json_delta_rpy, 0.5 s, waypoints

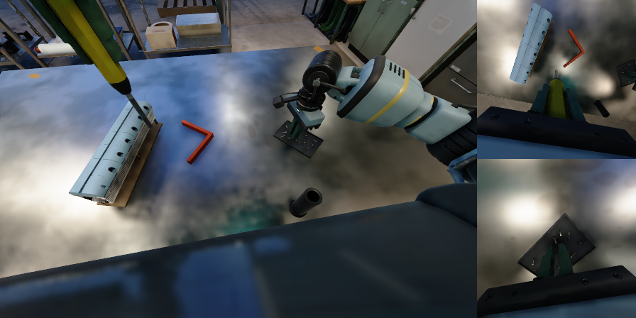R 527 -258 790, 0 0 -100, 99 13 0, 10. L 498 148 1086, -1 -1 -100, 0 -100 1, 30. Base. Camera 209 -11 1205, 51 -9 -85, -17 -99 0

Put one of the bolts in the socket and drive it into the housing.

{"right": {"position": {"x": -0.7, "y": 7.8, "z": -7.2}}, "left": {"position": {"x": -0.2, "y": 0.0, "z": 1.0}, "grip": 0.00}}
